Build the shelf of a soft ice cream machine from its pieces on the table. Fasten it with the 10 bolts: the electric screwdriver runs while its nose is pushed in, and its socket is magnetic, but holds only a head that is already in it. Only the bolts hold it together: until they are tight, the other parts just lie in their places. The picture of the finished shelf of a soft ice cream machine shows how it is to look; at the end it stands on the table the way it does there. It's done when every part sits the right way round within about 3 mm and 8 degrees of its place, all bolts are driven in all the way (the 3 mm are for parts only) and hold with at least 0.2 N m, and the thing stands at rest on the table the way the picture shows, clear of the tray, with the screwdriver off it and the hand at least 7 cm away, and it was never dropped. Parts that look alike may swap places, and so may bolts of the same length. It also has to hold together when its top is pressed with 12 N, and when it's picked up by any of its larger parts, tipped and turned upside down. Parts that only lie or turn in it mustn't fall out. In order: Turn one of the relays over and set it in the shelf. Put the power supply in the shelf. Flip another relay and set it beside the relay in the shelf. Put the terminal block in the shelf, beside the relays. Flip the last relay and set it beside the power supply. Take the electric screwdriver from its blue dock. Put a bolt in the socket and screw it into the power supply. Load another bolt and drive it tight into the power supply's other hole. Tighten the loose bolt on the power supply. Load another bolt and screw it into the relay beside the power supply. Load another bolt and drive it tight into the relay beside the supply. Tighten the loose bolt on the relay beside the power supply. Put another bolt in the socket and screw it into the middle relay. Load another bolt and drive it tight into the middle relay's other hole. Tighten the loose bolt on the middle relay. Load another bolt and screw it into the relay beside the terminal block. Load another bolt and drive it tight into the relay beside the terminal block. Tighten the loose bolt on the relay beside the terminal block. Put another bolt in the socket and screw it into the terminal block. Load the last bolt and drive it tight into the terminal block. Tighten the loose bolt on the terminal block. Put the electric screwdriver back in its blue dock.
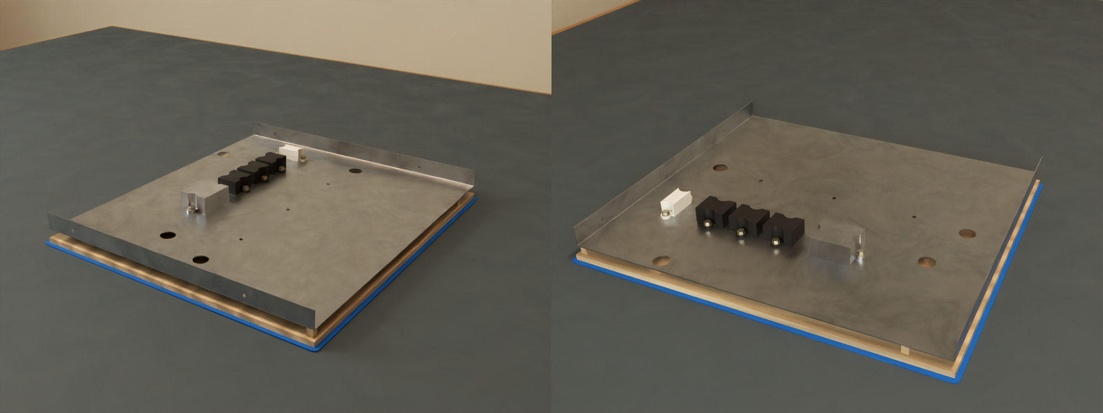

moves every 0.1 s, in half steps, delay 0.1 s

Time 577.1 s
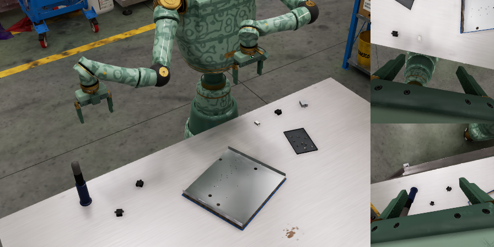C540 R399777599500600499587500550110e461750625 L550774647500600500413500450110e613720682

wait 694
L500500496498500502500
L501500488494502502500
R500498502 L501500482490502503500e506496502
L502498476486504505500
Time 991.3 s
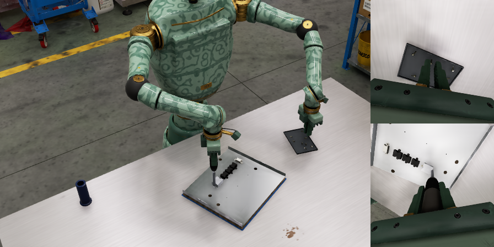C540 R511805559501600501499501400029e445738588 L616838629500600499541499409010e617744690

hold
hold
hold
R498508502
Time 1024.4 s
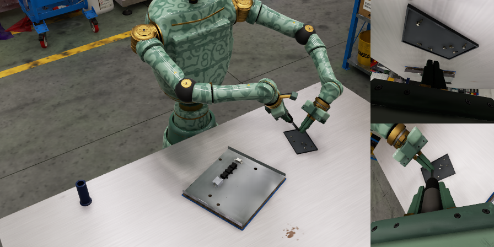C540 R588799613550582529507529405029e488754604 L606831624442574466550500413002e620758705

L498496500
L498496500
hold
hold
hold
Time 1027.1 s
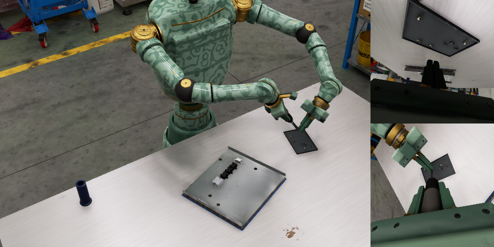C540 R587798613550582529508529405029e488753604 L605829624442574466550499413001e620757706

L498500500
L500502502
L502500502
L502500502500500500500
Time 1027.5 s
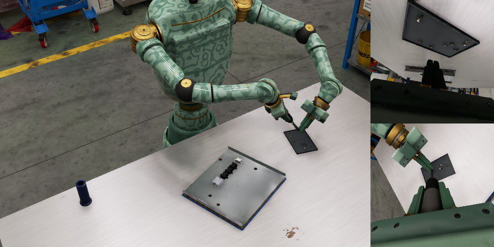C540 R588799613550582529508529405029e488753604 L606830624442574466550499413001e620758705

hold
hold
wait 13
L498496500
L496494500
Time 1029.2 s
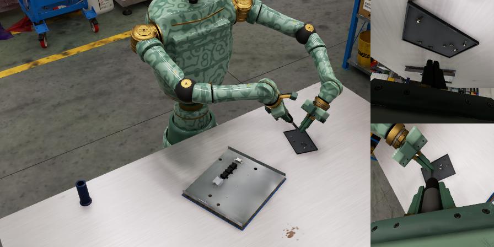C540 R588799613550582529508529405029e488754604 L606830624442574466550500413002e620758705

L496492500
L496492498
R500500502498500500500 L496492498
L494490498
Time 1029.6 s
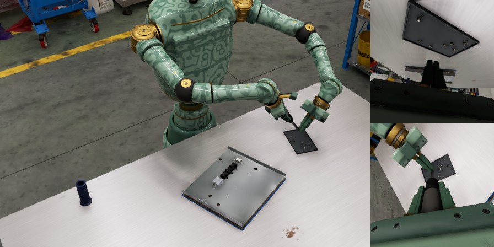C540 R588798613550582529508529405029e488754604 L606830624442574466550500413002e620757705

hold
hold
hold
L498498500
L498500502
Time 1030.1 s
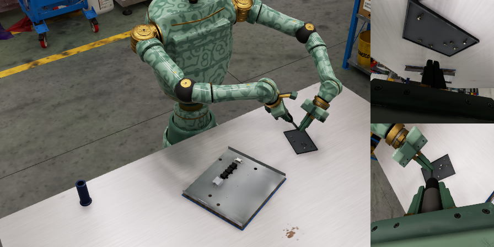C540 R588798613550582529508529405029e488753604 L605829624442575466550500413002e620757706

L498502502
L500502502
hold
hold
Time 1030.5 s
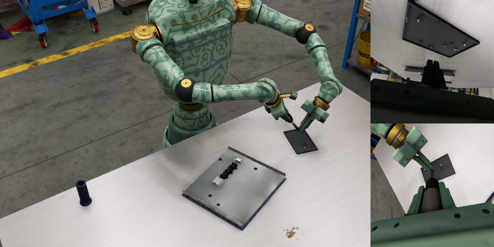C540 R588799613550582528508528404029e488753604 L606830624442574466550499413002e620758706

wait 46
R496492500 L502502502
R488480495 L506512506
R477462490 L511522513507500488500
R467446486 L511524515518500467500
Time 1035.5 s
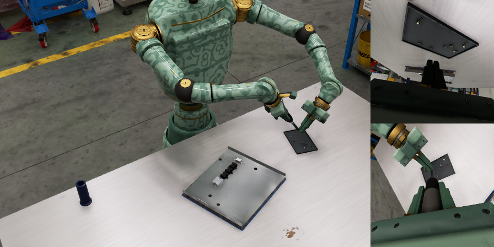C540 R587797613550582528507528404029e487753603 L606831624442574466550500413002e620758705

R461436479 L509520517527500454500
R459434477 L507514514529500452500
R458438473500500502500 L507512514529500450500
R450444469498500506500 L507514514530502446500e488452443
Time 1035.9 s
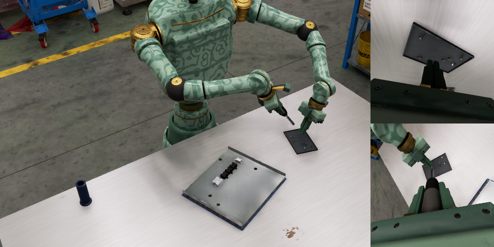C540 R579785608550582528508528404029e480747597 L609836628466592481550500413002e621751702

R440454464495500510500 L505516512525500454500
R431464457493500512500 L503520508518500469500
R431476457493500514500 L502522506511500483500
R437488460493500516500 L500518502
